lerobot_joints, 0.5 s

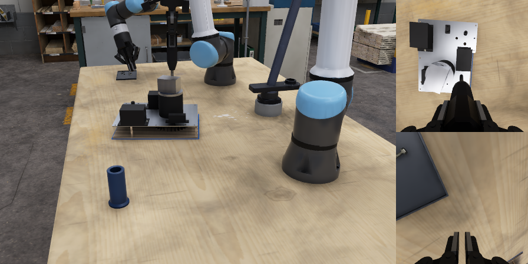R joints -40 11 118 103 78 74, 459 -516 76, -21 43 -88, -85 36 39, 8. L joints 41 2 97 101 90 31, 352 -16 286, 2 -2 -100, -18 -98 2, 34. Camera 562 1199 510, -22 -88 -41, -97 24 0
{"right_j1.pos": -40.0, "right_j2.pos": 11.2, "right_j3.pos": 118.3, "right_j4.pos": 103.3, "right_j5.pos": 78.4, "right_j6.pos": 74.2, "right_grip.pos": 9, "left_j1.pos": 41.2, "left_j2.pos": 2.0, "left_j3.pos": 97.4, "left_j4.pos": 100.5, "left_j5.pos": 89.8, "left_j6.pos": 31.1, "left_grip.pos": 40}

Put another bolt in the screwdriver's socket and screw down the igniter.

{"right_j1.pos": -46.3, "right_j2.pos": 7.3, "right_j3.pos": 125.2, "right_j4.pos": 127.8, "right_j5.pos": 87.2, "right_j6.pos": 102.4, "right_grip.pos": 11, "left_j1.pos": 41.0, "left_j2.pos": 2.8, "left_j3.pos": 99.7, "left_j4.pos": 103.6, "left_j5.pos": 89.9, "left_j6.pos": 30.9, "left_grip.pos": 28}
